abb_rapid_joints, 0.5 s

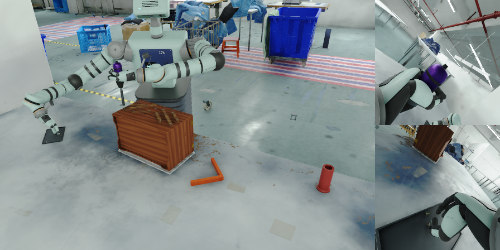R joints 34 55 1 61 120 -102 -29, 521 -459 14, -12 13 -99, 65 76 2, 4, tips 15 27 90, 15 51 92, 6 37 62. L joints 96 47 -75 90 32 12 149, 572 -99 366, -33 -94 8, -94 33 3, 0, tips 11 -38 97, 17 -27 97, 5 -37 69. Torso joints 180. Base. Camera 1683 390 750, -86 -13 -49, -13 99 -4
T_ROB_R: MoveAbsJ [34.1,55.3,1.3,61.4,119.9,-101.8,-29.0], vmax, fine, tool0;
T_ROB_R: g_MoveTo 4.2;
T_ROB_R: Set_thumb [15.1,27.4,90.4];
T_ROB_R: Set_index [15.3,51.5,91.6];
T_ROB_R: Set_middle [5.5,36.8,62.0];
T_ROB_L: MoveAbsJ [96.2,46.6,-75.3,89.8,31.7,12.1,148.9], vmax, fine, tool0;
T_ROB_L: g_MoveTo 0.0;
T_ROB_L: Set_thumb [10.9,-37.9,96.7];
T_ROB_L: Set_index [17.1,-26.5,97.4];
T_ROB_L: Set_middle [4.8,-36.6,68.8];
Set_torso [180.2];
Set_base [0.0,0.0,0.0];

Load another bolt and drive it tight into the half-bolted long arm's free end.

T_ROB_R: MoveAbsJ [24.4,56.3,6.6,72.0,112.3,-87.7,-12.9], vmax, fine, tool0;
T_ROB_R: g_MoveTo 4.1;
T_ROB_R: Set_thumb [15.0,27.5,90.3];
T_ROB_R: Set_index [15.2,51.3,91.7];
T_ROB_R: Set_middle [5.5,36.9,62.1];
T_ROB_L: MoveAbsJ [96.8,46.8,-75.5,89.9,31.8,11.9,149.1], vmax, fine, tool0;
T_ROB_L: Set_thumb [25.0,-52.8,90.1];
T_ROB_L: Set_index [20.9,-8.3,82.1];
T_ROB_L: Set_middle [5.1,-36.3,62.0];
Set_torso [179.1];
Set_base [0.0,-0.1,0.0];
